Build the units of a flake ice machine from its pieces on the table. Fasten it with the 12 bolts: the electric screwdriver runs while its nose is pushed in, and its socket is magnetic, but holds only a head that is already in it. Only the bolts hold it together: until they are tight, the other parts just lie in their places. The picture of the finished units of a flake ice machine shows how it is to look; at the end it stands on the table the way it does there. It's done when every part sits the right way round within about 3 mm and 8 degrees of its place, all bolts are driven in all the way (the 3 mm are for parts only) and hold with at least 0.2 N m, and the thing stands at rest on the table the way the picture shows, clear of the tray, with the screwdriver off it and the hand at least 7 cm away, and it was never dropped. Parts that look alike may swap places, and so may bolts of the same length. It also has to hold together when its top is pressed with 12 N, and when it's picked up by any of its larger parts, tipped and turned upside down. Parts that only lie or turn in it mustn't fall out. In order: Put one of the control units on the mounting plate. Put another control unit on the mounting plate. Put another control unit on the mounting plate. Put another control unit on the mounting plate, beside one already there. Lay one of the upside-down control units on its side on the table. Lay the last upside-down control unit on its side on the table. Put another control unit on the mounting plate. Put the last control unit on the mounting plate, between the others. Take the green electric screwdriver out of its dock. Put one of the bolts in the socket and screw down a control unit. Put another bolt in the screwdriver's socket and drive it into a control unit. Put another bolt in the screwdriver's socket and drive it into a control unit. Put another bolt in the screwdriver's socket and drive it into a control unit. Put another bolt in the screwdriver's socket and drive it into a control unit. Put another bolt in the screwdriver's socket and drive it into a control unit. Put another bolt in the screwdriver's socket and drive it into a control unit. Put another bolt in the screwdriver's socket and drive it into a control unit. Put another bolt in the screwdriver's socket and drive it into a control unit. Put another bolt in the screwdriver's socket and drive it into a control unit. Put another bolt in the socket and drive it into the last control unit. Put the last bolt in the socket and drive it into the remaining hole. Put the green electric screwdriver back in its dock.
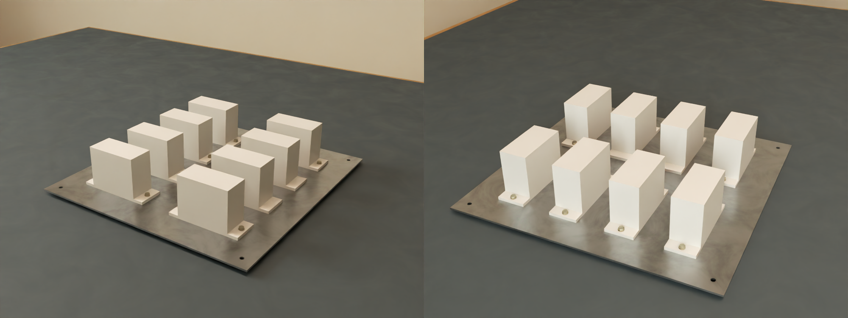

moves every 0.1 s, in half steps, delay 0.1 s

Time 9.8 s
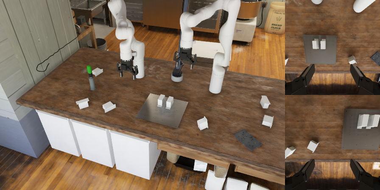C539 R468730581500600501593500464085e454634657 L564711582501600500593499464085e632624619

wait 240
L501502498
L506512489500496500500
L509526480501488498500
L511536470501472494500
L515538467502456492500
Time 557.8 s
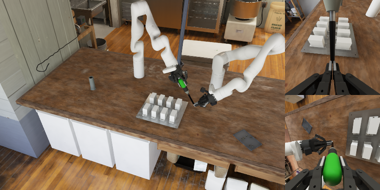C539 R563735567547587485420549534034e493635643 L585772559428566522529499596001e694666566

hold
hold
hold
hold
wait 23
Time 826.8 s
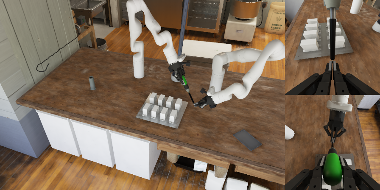C539 R563735573544586473460492409034e486631650 L585772558436566540552499585001e690672558

R502504501511524492500
R501500503514530491500
R501498503514530491500
R500498500515530490500
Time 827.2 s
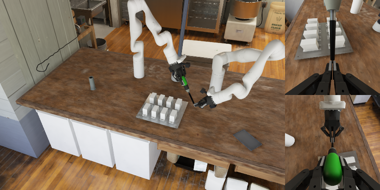C539 R563735573544586473443503418034e488631651 L585772558436566540552499585001e690672558

R500500500515532490500
R502500501516532491500
R499500502515532490500
R497500501515532490500
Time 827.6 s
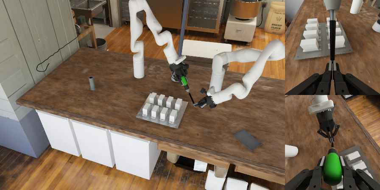C539 R564735573544585472427516434034e489631652 L585772558436566540552499585001e690672558

R500500500515530492500
R503498499515530492500
R500500500515532490500
R499500502515532490500
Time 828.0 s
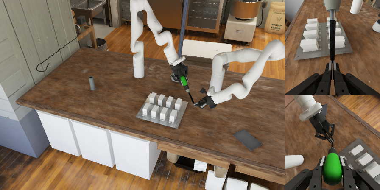C539 R564735573544585471415528455034e491630653 L585772558436566540552499585001e690672558

R500498500515530492500
R500500500515530492500
R500500500516532491500
R502500501516532491500
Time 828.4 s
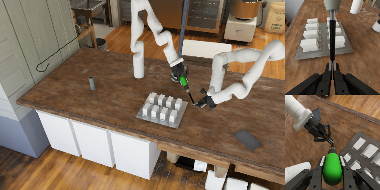C539 R565735573543586471410538478034e493630654 L585772558436566540552499585001e690672558

R502498501515532492500
R500500500515530492500
R500500500516530491500
R501500498516532491500
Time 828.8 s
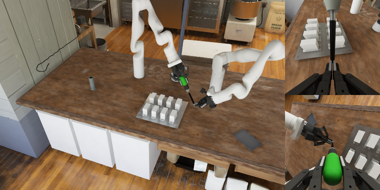C539 R565734572542586472411545503034e495630655 L585772558436566540552499585001e690672558

R502500501515532492500
R500500500515530492500
R498500499514528491500
R498500499510518494500
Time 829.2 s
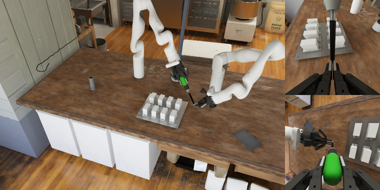C539 R565734572541586472417549528034e497630655 L585772558436566540552499585001e690672558

hold
hold
R500500500
Re490502493
hold
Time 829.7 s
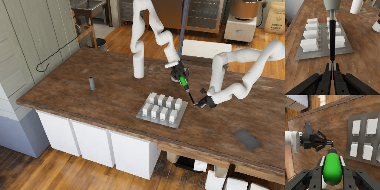C539 R565734572541587472419549531034e496630655 L585772558436566540552499585001e690672558

hold
hold
hold
hold
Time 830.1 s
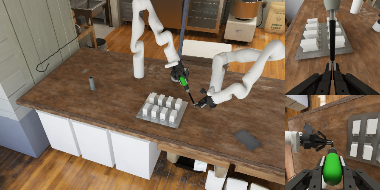C539 R565734572541587472418549531034e496630655 L585772558436566540552499585001e690672558

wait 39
L500500500500500500514
L500500500500500500505
hold
hold
R497492501 L505500496
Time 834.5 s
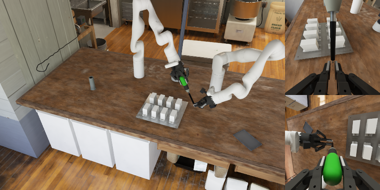C539 R565735572541587472418548531034e496630654 L585772558436566540552499585011e690672558

R490482506 L515500490
R475476516497498501500 L528496481
R458480532496488507500 L544484469498500499500
R447492544494474515500 L549470458494500490500
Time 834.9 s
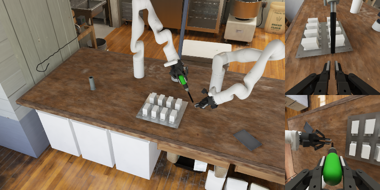C539 R562731574541587472417548529034e493628660 L589771555436566540552499585011e693672560

R447498544490460522500 L549454451485502476500
R451500542489450528500 L540444451480502465500
R453500541491446529500 L534440453478500461500
R454500539492446528500 L531444460479500464500
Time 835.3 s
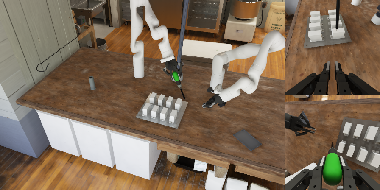C539 R551731584533592477406534500034e490626665 L599762545449580532552499585011e682654571

R456500540495446527500 L524452468483500473500
R458498541496444525500 L519464476490500481500
R454498539496444525500 L514476482495500488500
R454498539498446524500 L508484489
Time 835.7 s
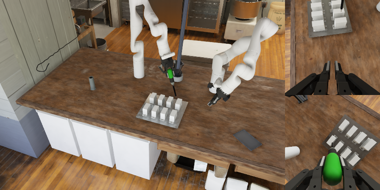C539 R541732593523596484409515461034e488625669 L604753539464590523552499586011e674644578

R457498538500446521500 L503492495
R456498536501446519500
R456500536503446520500
R457502538506448519500
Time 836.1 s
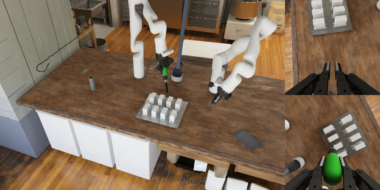C539 R531732601513599491430503429034e487625672 L604751538465591522552499586011e673644578

R454500539507450517500
R454504539506456514500
R458512537504470509500
R466528530503484504500
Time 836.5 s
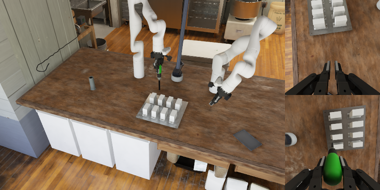C539 R521732609504600497457499410034e486624675 L604751538465591523552499585011e673644578

R479544518502492501500
R490552506
R494554499
R497546496
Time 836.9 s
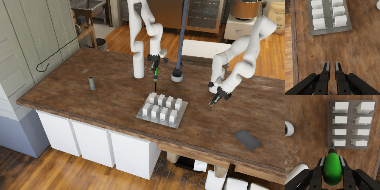C539 R517742612503600499462500407034e485625672 L604751538465591523552499586011e673644578

R498534499
R500522500
R500510500
hold
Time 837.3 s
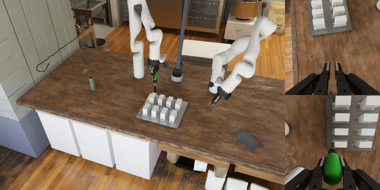C539 R517749612503600499462500407034e486625669 L604751538465591523552499585011e673644578

hold
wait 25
R499502497
R497506496
R497508496
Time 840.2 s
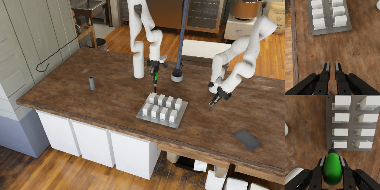C539 R516750611503600499462500407034e486625668 L604751538465591523552499586011e673644578

R496508498
R498506499
R500506500
hold
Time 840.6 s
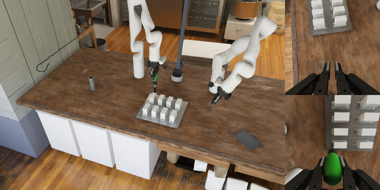C539 R516751611503600499462500407034e486626667 L604751538465591523552499586011e673644578

hold
R501498498
R502500501
R502502501
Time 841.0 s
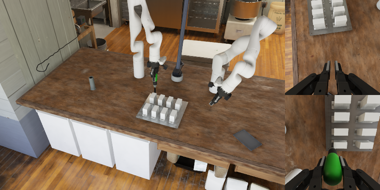C539 R516752611503600499462500407034e486626667 L604751538465591523552499586011e673644578

R501502503
R499500502500500500500
R497500501
R496502498
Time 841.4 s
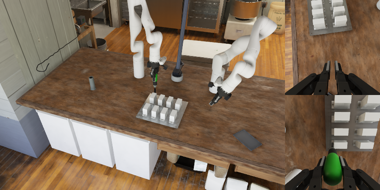C539 R516752611502600498462499407034e486626667 L604751538465591523552499586011e673644578

hold
R499502497
R499502497
R501502498
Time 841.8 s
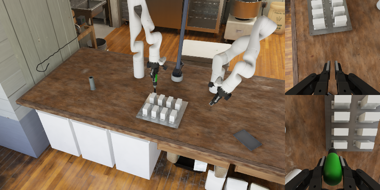C539 R516753611503600499462500407034e486626666 L604751538465591523552499585011e673644578

R503500499
hold
R504500502
R501500503
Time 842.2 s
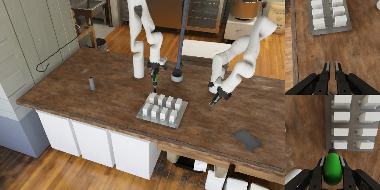C539 R516753611502600499462500408034e486626666 L604751538465591523552499585011e673644578

R500500504
R498500504
R496500503
R496500500
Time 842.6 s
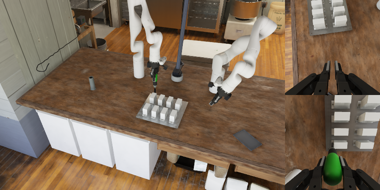C539 R516753611503600498462499407034e486626667 L604751538465591523552499586011e673644578

R495500497
R498500495
R501502494
R505500496
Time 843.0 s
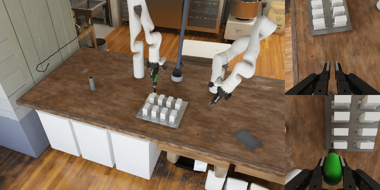C539 R516753611503600500462501407034e486626666 L604751538465591523552499585011e673644578

R505500498
R501500503
R498500504
hold
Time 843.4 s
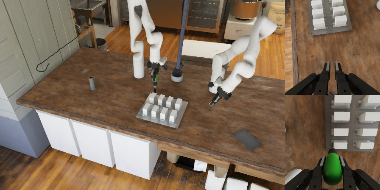C539 R516753611503600499462500407034e486626666 L604751538465591523552499585011e673644578

hold
hold
hold
Re490502493
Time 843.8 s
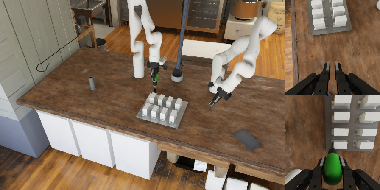C539 R516753611503600499462500407034e486626666 L604751538465591523552499586011e673644578

hold
hold
hold
hold
hold
